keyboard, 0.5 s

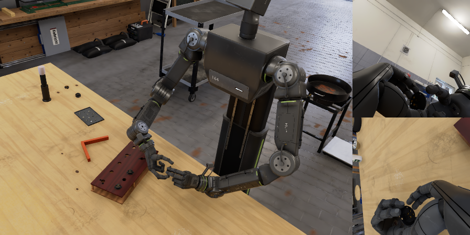R 40 885 919, 92 4 -39, -25 82 -51, 42, tips 12 12 105, 20 67 105, 5 67 105, -8 34 55, -18 33 50. L 45 883 909, -93 -1 36, 27 64 72, 26, tips 13 -12 105, 20 -52 106, 5 -51 106, -8 -35 50, -18 -34 45. Base. Camera 1787, 4 57 82, 100 -8 0

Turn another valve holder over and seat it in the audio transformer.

R> a1 x9 thumb -1 4 0 index 0 -5 0 middle 0 -5 0 L> x15
